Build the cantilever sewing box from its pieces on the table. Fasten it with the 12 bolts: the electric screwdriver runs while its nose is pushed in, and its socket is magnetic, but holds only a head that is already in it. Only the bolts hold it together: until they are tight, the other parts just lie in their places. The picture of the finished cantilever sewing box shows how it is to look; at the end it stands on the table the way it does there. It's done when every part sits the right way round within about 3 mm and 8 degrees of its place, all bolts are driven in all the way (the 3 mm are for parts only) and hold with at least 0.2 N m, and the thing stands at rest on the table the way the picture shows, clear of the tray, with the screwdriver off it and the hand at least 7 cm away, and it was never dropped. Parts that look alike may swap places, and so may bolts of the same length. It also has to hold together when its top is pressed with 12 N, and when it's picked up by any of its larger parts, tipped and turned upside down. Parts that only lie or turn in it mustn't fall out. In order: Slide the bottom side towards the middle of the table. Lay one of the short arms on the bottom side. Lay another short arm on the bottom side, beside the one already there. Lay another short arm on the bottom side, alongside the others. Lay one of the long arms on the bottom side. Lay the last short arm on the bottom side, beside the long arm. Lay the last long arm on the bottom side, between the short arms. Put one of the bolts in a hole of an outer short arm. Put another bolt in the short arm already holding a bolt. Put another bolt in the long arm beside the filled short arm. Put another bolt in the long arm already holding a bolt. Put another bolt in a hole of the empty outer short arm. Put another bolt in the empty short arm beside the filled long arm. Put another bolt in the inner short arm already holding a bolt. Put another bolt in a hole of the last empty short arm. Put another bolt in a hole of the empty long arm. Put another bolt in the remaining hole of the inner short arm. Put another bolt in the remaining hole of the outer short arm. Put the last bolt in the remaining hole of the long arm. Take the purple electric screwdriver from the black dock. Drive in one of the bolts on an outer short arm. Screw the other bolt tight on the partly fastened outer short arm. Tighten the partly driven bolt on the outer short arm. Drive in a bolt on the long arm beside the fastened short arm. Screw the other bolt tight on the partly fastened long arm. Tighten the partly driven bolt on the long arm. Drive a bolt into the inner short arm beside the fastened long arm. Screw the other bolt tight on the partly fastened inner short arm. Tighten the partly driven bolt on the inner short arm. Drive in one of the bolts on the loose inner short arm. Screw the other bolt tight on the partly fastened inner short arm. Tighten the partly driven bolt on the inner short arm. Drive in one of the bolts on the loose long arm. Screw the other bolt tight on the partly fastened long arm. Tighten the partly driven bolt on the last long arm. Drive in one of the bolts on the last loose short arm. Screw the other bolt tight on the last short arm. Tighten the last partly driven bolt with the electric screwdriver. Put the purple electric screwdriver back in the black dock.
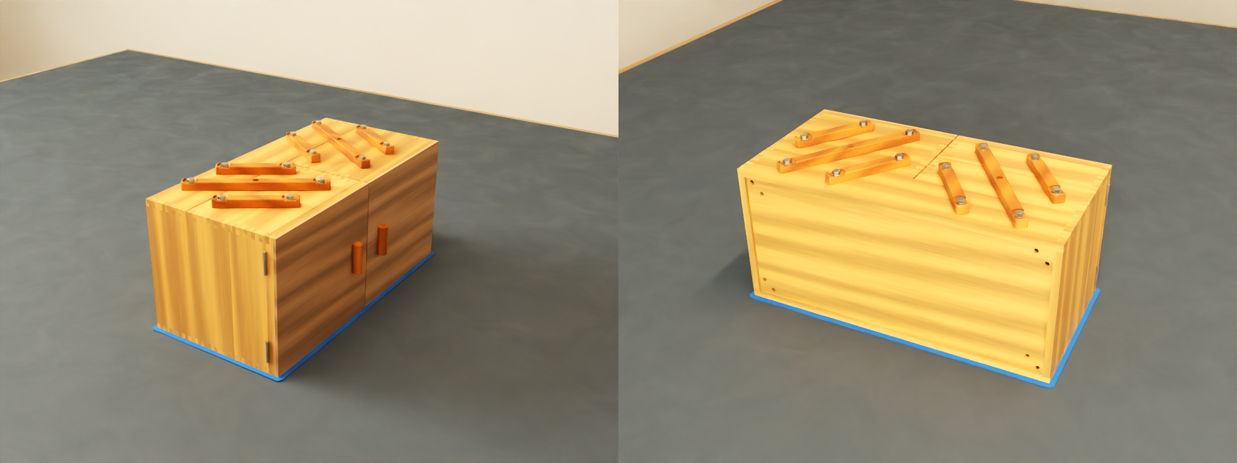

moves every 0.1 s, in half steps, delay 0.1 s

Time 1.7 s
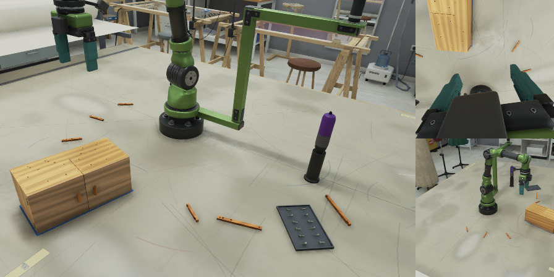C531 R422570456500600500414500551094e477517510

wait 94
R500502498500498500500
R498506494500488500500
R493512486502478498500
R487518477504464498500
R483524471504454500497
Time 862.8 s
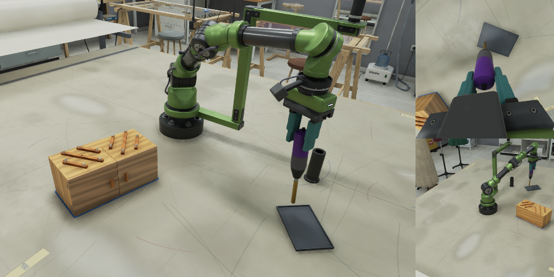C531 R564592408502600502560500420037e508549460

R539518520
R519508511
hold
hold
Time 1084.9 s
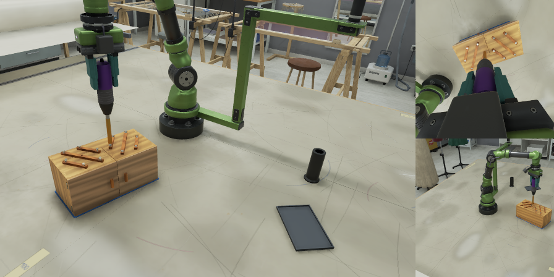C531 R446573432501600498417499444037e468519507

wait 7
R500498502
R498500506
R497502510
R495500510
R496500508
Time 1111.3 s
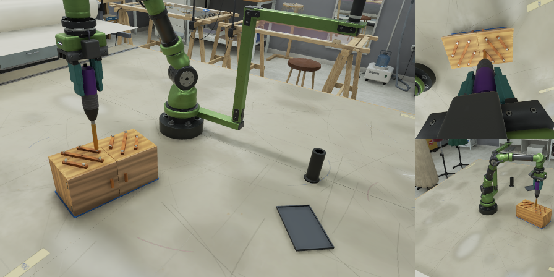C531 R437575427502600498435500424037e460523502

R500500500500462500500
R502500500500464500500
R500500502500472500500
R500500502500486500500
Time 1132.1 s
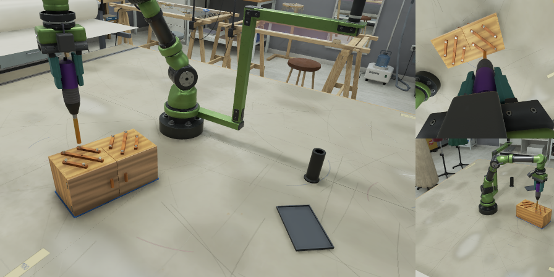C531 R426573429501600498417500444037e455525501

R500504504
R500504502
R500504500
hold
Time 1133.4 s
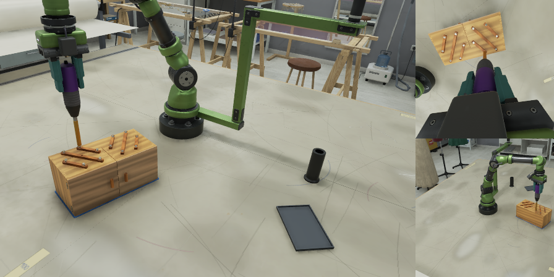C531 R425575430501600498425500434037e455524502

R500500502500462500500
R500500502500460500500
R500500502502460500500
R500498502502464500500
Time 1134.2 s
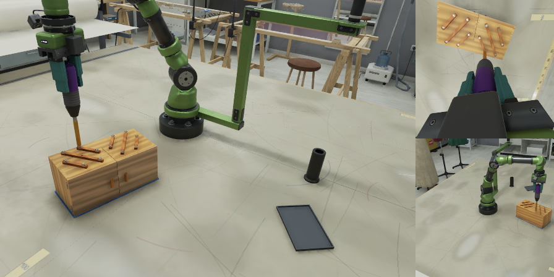C531 R425575430502600498465499406037e454525503

R502500498502538500500
R502500500500538500500
R500500500500538500500e500500502
R498500500500540500500
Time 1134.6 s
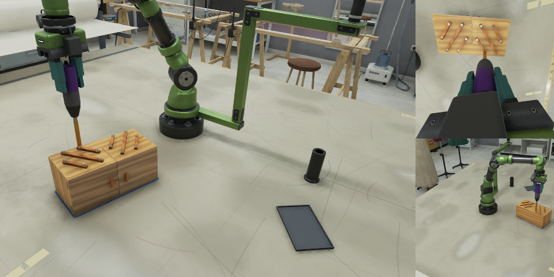C531 R426575430502600498443499418037e455525502

R498500500500540500500
R498498500500538500500
R498498500502534500500
R498498500502526500500
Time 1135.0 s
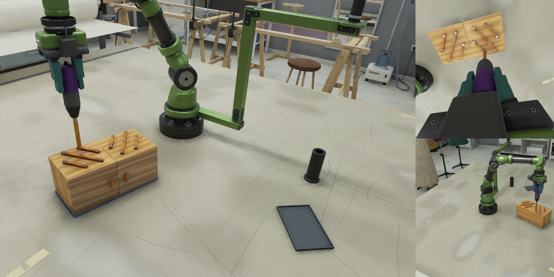C531 R425576430501600498422500438037e455524502

R500498500500510500500
R498498502500496500500
hold
hold
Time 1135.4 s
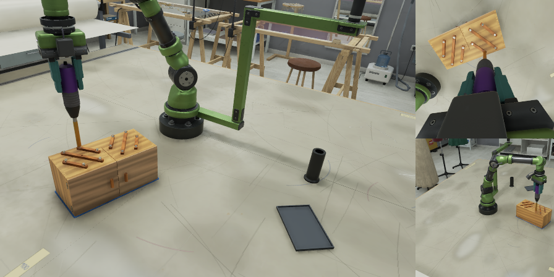C531 R425576430502600498416500445037e455524502

R500498500502498502500
hold
hold
hold
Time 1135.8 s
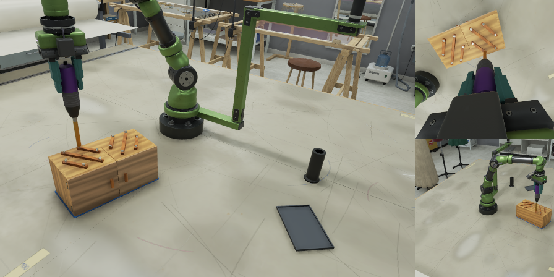C531 R425576430501600498417500444037e455524502

hold
hold
hold
R500500502
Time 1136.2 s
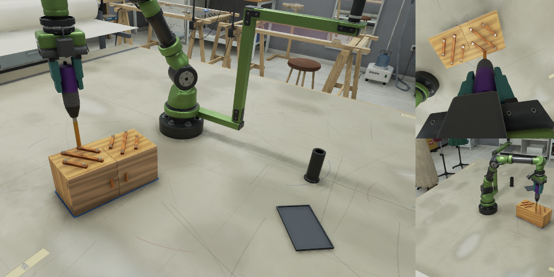C531 R425576430501600498417500444037e455524502

hold
R500500502
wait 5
R498502500
R498504500
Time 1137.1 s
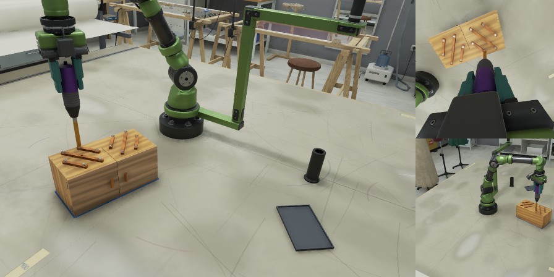C531 R425576430501600498417500444037e456524502

R498506500
hold
R500506502
R500506502
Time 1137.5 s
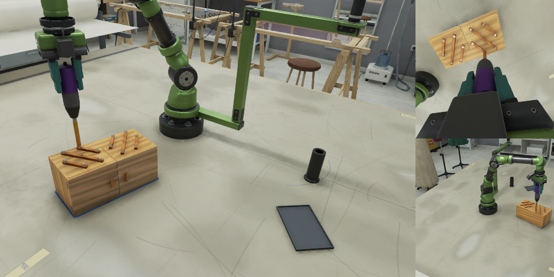C531 R425576430502600498417500444037e455524502

R498506500
R498506500
hold
R498506502
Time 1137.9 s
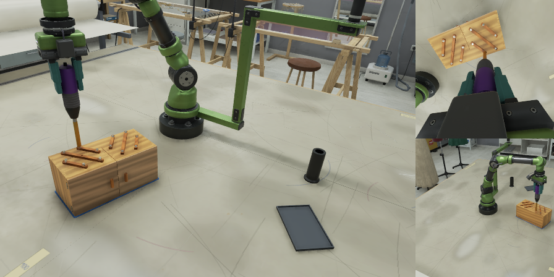C531 R425576430502600498417500444037e455524502

R498506502
hold
R500506502
hold
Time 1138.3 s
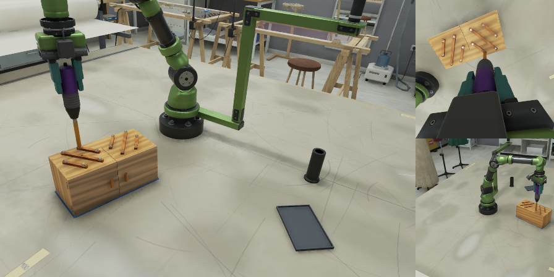C531 R425577430502600498417500444037e455524502

hold
R498506502
R498508500
hold
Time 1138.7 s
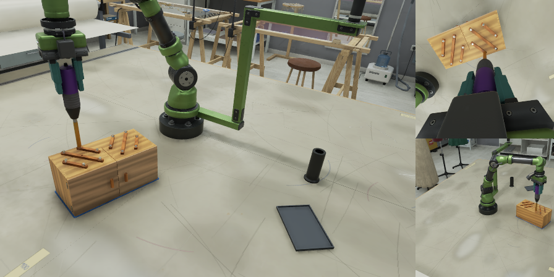C531 R425577430501600498417500444037e455524502

R500508502
hold
hold
R498508502
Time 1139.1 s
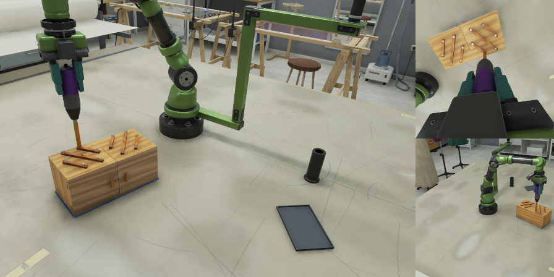C531 R425577430501600498417500444037e455524502

hold
hold
hold
R498508502
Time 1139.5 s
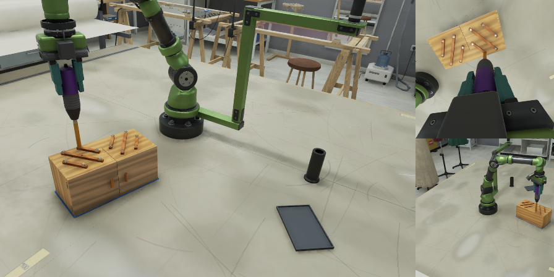C531 R425577430502600498417500444037e455524502

hold
hold
R500508500
hold
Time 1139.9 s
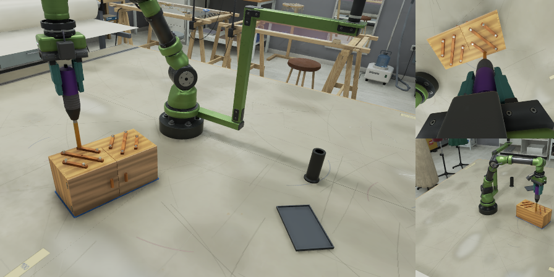C531 R425578430502600498417500444037e455524502

hold
R500508502
hold
hold
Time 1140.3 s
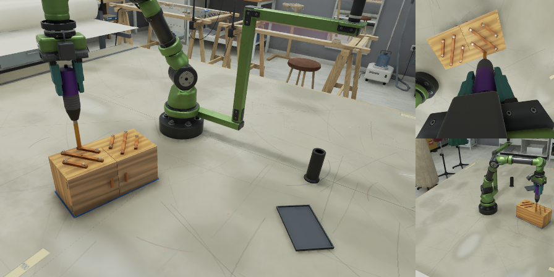C531 R425578430501600498417500444037e455524502

R498508502
hold
R500510502
hold
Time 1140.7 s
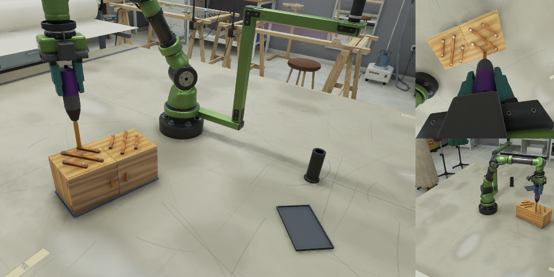C531 R425578430501600498417500444037e455524502

hold
hold
hold
hold
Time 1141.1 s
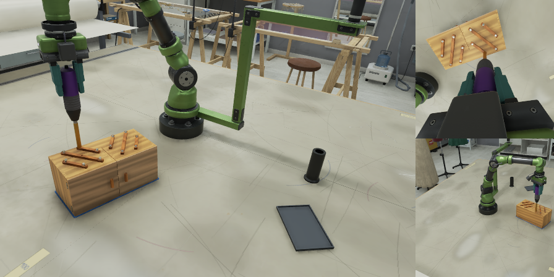C531 R425578430501600498417500444037e456524502

hold
hold
hold
R500508502
R500498502
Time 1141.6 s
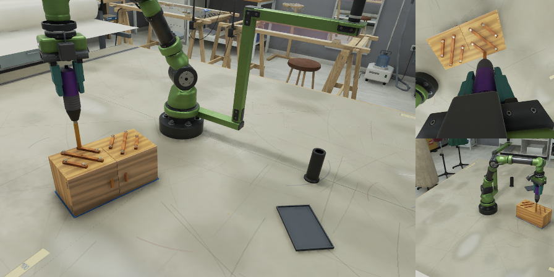C531 R425578430501600498417500444037e456524502

R500484502
R502476500
R510468495
R537476486
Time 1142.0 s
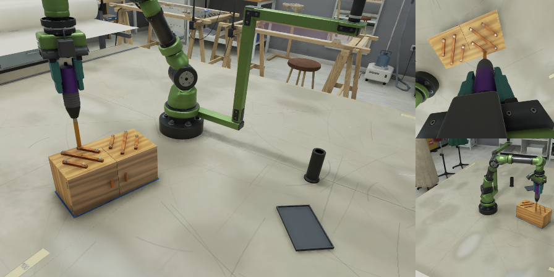C531 R425575430501600498417500444037e456524502

R563488479
R565494479
R547494484
R526496491
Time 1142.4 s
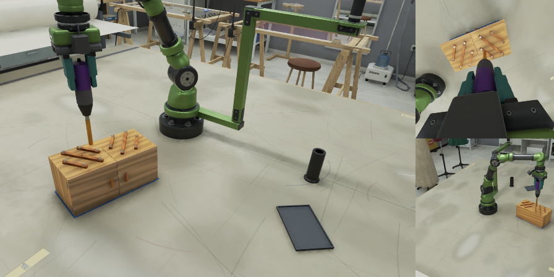C531 R435572427501600499417500444037e460523501

hold
hold
R500496500
hold
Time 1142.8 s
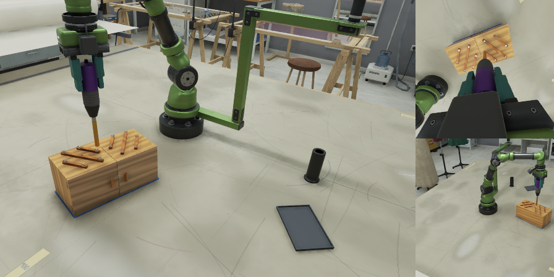C531 R439572425501600499417500444037e460523500

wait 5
R500500502
R496502504
R494502508
R494504508
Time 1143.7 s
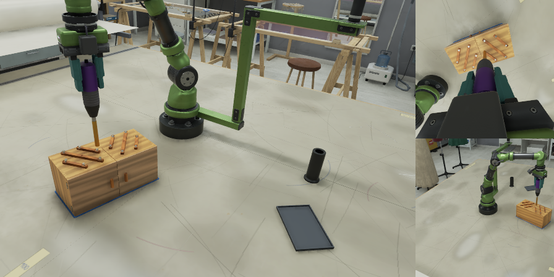C531 R439573426501600499417500444037e461523500

R498506506
R500508502
R500508500
R500506500
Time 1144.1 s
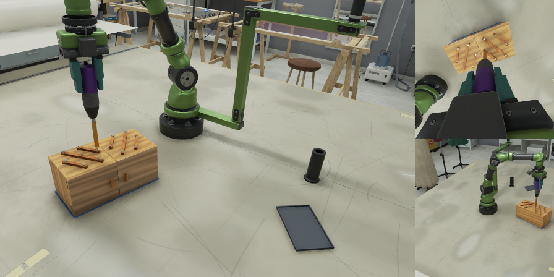C531 R438574427501600499417500444037e461522502

R500504500
R500502500
R500502502e494500506
hold
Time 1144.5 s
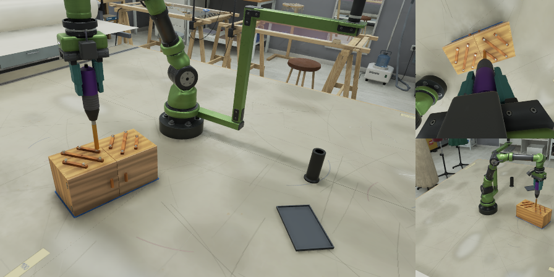C531 R438576427501600499417500444037e461522502

R500502500500502498500
R500504500
R500506500
R500504500
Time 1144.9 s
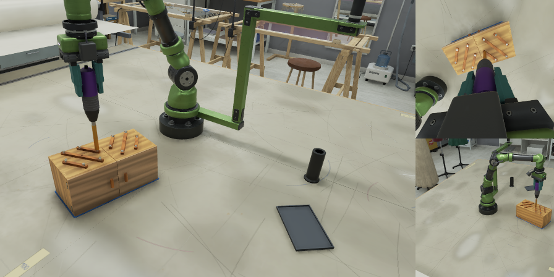C531 R438576427501600498417500445037e460522502

R500508500
R500508500
R500508500
R500508500
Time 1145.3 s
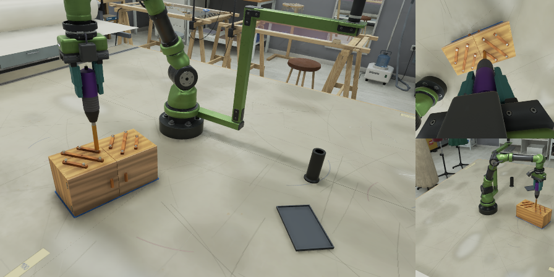C531 R438577427501600498417500444037e460522502

hold
R500508498
hold
R500508500
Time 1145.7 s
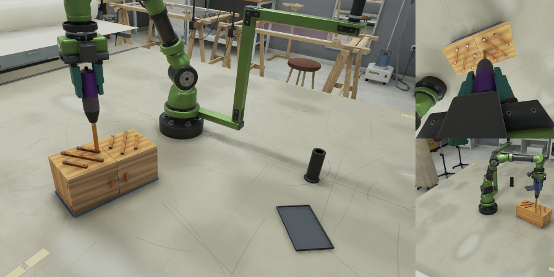C531 R438577427501600499417500445037e460523502

hold
hold
R500508498
hold
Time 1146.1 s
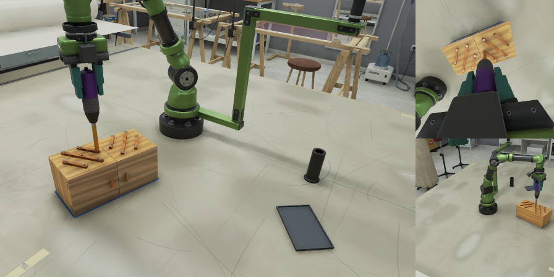C531 R438577427501600499417500444037e460523502

hold
R500508500
hold
R500508500
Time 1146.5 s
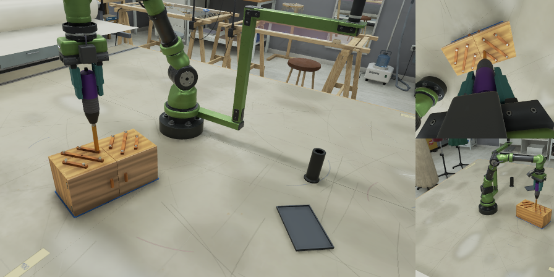C531 R438578427501600499417500445037e460523502

hold
hold
R502508498
hold
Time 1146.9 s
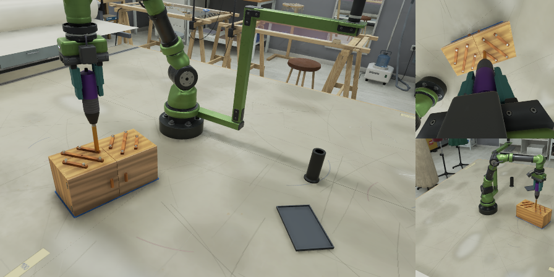C531 R438578427501600499417500444037e460523502

R502510500
hold
R500510500
hold
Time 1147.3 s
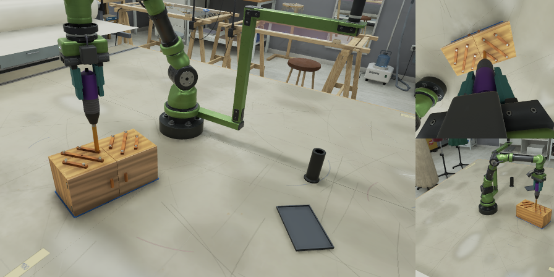C531 R438578427501600499417500444037e460523502

hold
R500510500
hold
hold
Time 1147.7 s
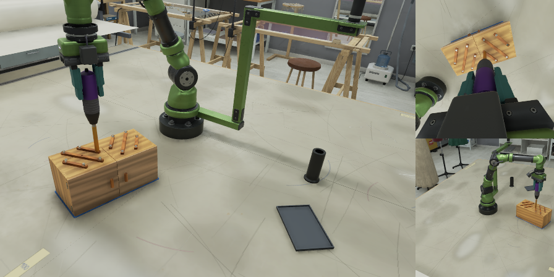C531 R438578427501600499417500444037e460523502

hold
hold
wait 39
R500504500
R500492498
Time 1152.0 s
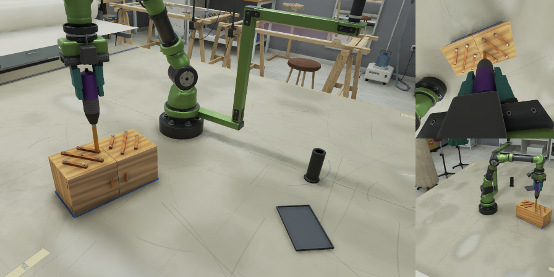C531 R438578427501600499417500444037e460523502

R500480496
R502474494
R511470479
R524482459498500500500
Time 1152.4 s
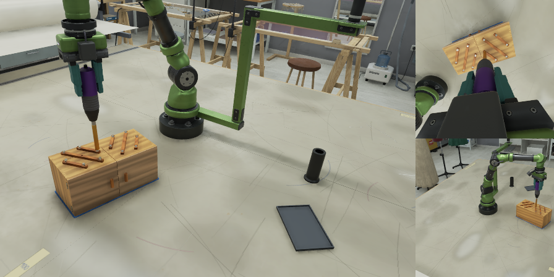C531 R438575426502600499417501444037e460523501

R530492450
R524496455
R513498471
R505498488
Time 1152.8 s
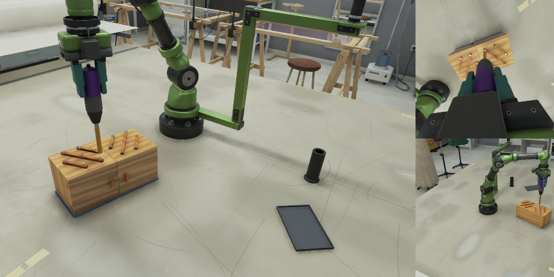C531 R443573417502600498417500444037e458526494

hold
hold
hold
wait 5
R498498504
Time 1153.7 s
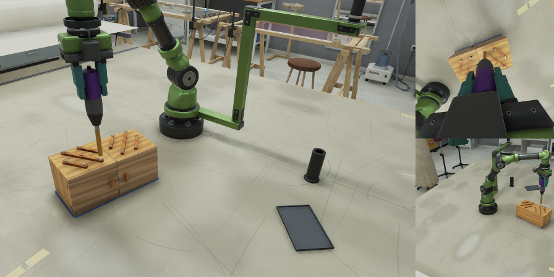C531 R443573416502600498417500444037e458527492

R493502510
R491506512
R494506506
R498506502
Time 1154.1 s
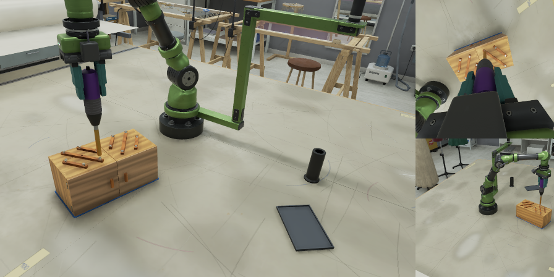C531 R442574418502600498417500444037e458526494

hold
R502502500
hold
R502502500
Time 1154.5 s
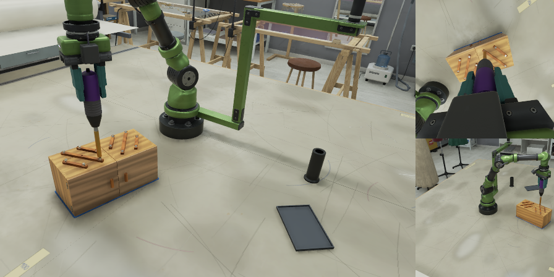C531 R442575418502600498417500444037e458526494

hold
hold
R500500500
R500500500500492502500
R500500500500478502500
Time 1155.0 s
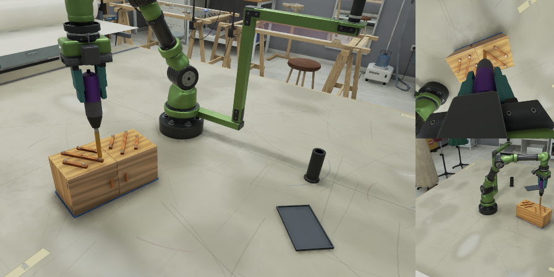C531 R442575418502600498417500444037e458526494

R500500500500466500500
R500502500500462500500
R502500500500462500500
R500500500500462500500
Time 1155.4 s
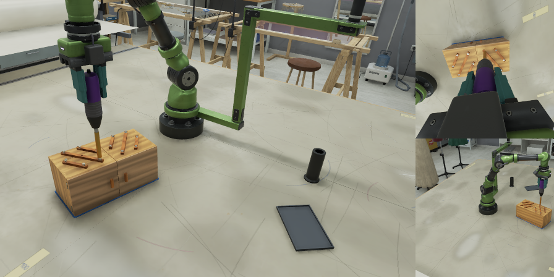C531 R443575418501600498433499425037e457526494

R500500502500462500500
R498500502500460500500e488506501
R498500500502464500500
R498502500502474500500
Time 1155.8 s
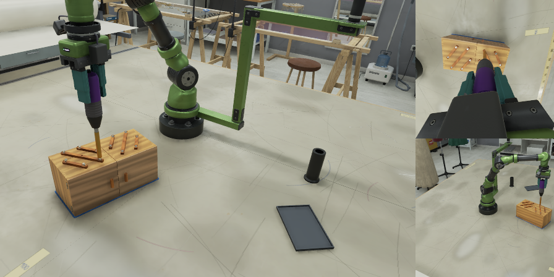C531 R442575418502600498458499409037e456527495

R500502500500490500500
R500500500500514500500
R500500500500532500500
R500500500500538500500
